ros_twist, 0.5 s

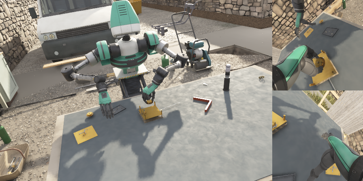R 512 -268 857, 0 0 -100, 100 0 0, 96, tips 15 -36 106, 21 130 107, 4 130 108, -13 131 104, -30 124 85. L 507 4 860, -2 -1 -100, 0 100 -1, 19, tips 15 -24 124, 15 -71 126, 6 -45 63, -10 -43 56, -22 -42 51. Base. Camera 1608 -283 1563, -87 16 -47, 26 96 -14

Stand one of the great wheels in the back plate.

right_twist: {linear: {x: 0.000, y: 0.000, z: 0.000}, angular: {x: 0.00, y: 0.00, z: 0.00}}
right_gripper: {position: 0.096}
right_thumb: {thumb_x: 0.000, thumb_y: 0.000, thumb_z: 0.000}
right_index: {index_x: 0.000, index_y: 0.000, index_z: 0.000}
right_middle: {middle_x: 0.000, middle_y: 0.000, middle_z: 0.000}
right_ring: {ring_x: 0.000, ring_y: 0.000, ring_z: 0.000}
right_little: {little_x: 0.000, little_y: 0.000, little_z: 0.000}
left_twist: {linear: {x: 0.003, y: -0.001, z: -0.048}, angular: {x: 0.00, y: -0.02, z: 0.01}}
left_gripper: {position: 0.004}
left_thumb: {thumb_x: 0.000, thumb_y: 0.000, thumb_z: 0.000}
left_index: {index_x: 0.000, index_y: 0.000, index_z: 0.000}
left_middle: {middle_x: 0.000, middle_y: 0.000, middle_z: 0.000}
left_ring: {ring_x: 0.000, ring_y: 0.000, ring_z: 0.000}
left_little: {little_x: 0.000, little_y: 0.000, little_z: 0.000}
cmd_vel: {linear: {x: 0.000, y: 0.000}, angular: {z: 0.000}}
